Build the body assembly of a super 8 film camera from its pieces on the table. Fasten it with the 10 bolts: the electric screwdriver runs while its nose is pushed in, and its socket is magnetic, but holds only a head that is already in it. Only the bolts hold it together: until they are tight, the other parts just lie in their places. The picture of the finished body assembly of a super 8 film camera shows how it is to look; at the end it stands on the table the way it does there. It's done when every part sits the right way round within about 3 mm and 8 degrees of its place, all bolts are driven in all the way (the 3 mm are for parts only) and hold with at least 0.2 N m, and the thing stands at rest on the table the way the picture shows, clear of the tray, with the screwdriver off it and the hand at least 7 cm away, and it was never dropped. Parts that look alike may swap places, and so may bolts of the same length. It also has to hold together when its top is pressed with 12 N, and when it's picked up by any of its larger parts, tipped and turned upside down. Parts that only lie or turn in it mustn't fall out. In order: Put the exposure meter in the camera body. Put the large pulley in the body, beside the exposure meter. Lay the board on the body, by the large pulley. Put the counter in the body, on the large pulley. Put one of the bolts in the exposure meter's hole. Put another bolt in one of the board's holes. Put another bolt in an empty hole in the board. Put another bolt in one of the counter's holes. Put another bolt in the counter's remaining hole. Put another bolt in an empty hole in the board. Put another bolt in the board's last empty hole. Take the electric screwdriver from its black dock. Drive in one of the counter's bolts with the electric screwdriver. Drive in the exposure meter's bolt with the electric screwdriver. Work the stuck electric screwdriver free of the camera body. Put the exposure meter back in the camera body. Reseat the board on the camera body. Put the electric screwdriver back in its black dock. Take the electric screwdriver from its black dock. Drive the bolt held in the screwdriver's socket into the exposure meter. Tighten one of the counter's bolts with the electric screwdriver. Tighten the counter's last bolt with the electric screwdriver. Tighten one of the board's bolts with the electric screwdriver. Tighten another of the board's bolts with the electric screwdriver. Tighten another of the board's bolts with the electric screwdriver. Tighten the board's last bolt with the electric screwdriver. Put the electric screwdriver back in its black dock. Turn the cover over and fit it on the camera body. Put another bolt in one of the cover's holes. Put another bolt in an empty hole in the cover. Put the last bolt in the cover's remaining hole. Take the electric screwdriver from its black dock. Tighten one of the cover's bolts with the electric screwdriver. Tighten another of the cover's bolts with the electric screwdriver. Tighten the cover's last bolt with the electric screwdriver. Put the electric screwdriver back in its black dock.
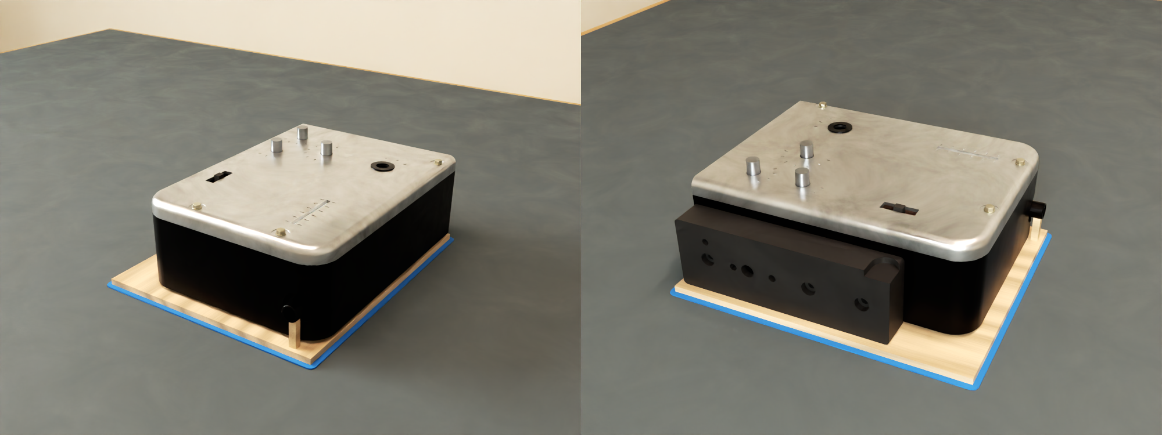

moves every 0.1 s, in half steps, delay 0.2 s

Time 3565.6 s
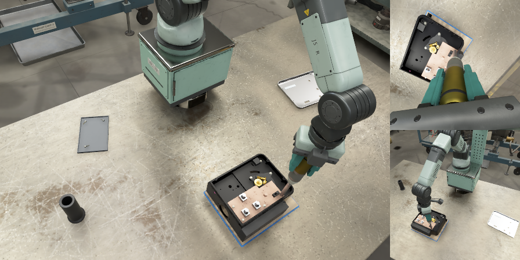C553 R576654337500600500596500473034e543551398

hold
hold
hold
hold
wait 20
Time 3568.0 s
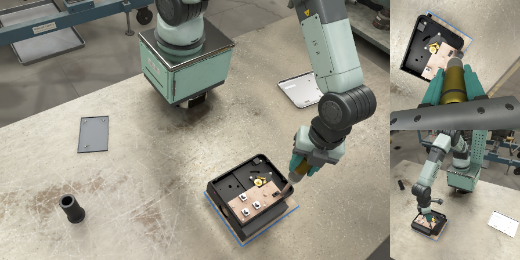C553 R576654337500600500596500473034e544552398

hold
hold
hold
hold
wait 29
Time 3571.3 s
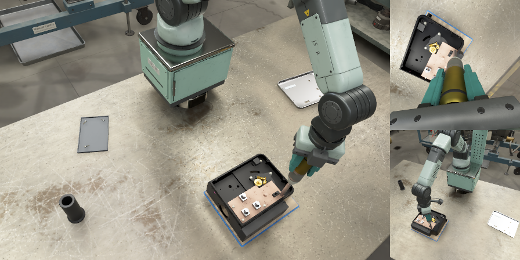C553 R576654337500600500596500473034e544552398

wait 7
R500504500
R500498500
R501496502
R499496503
R500496500
R500494500
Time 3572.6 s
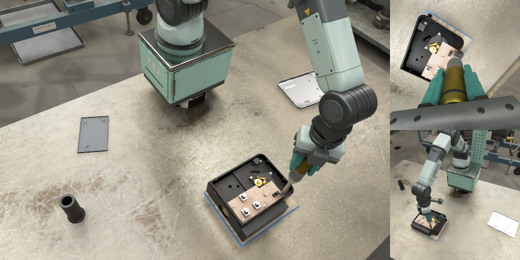C553 R576653337500600500596500472034e543551398

R500492500
R500490500
R500488500
R500490500
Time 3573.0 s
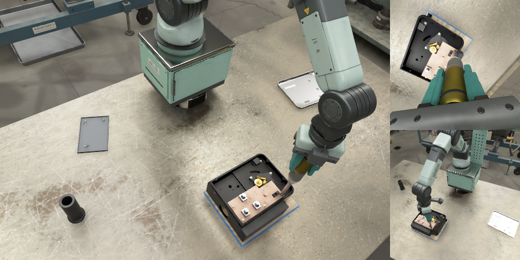C553 R576653337500600499596500473034e543551398

R500494500
hold
hold
hold
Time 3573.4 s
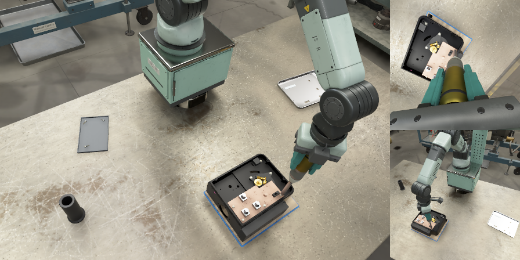C553 R576652337500600500596500473034e543550399

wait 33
R500492500
R500484500
R500464500
R499446498
R493436497498500501500
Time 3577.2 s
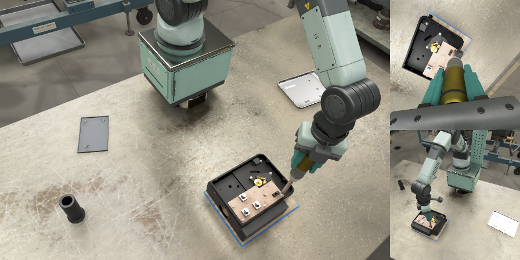C553 R576648337500600500596500472034e542549400

R484438493496500500500
R464456487491500501500
R446478482488500500500
R443492481488500500500
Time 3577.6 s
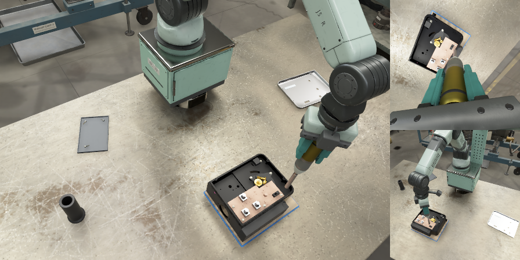C553 R574637336500600497596499473034e539545403

R453500485489500502500
R471514492
R489528497
R497542499
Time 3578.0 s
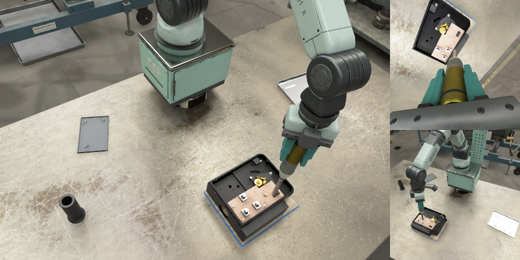C553 R563636333500599489596497473034e534541405

R500548500
R500546500
R500538500499500498500
R500524500
